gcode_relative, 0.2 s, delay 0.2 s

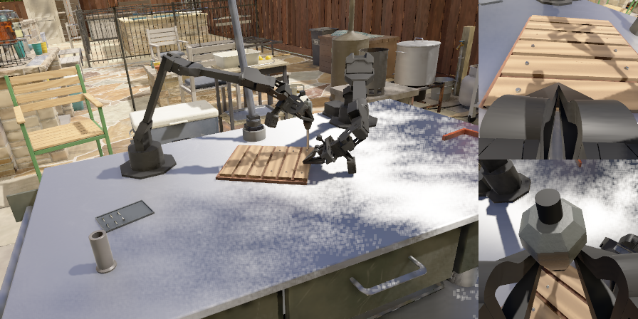R 288 99 149, 0 71 -71, 100 1 1, 31. L 393 29 36, -50 -65 -57, -79 61 1, 0. Camera 1384 -551 574, -86 29 -41, 35 93 -8

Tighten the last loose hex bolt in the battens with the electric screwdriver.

T1 G91 G1 X0.0 Y0.0 Z0.0 A-0.1 B-0.1 C0.1 S26.1
